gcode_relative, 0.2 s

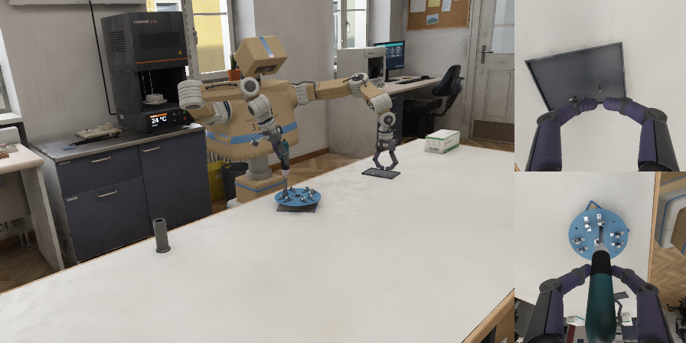R 407 -191 187, 13 36 -92, -94 34 0, 24, tips 0 -19 145, 0 21 146. L 489 338 31, 0 0 -100, 100 4 0, 7, tips 0 12 130, 0 -11 131. Base. Camera 1536 -1216 643, -75 59 -31, 63 77 -7

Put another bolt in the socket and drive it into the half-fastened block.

T1 G91 G1 X0.0 Y0.0 Z0.0 A0.0 B0.0 C0.0 S9.1
T2 G91 G1 X0.0 Y0.0 Z0.0 A0.0 B0.0 C0.0 S6.7
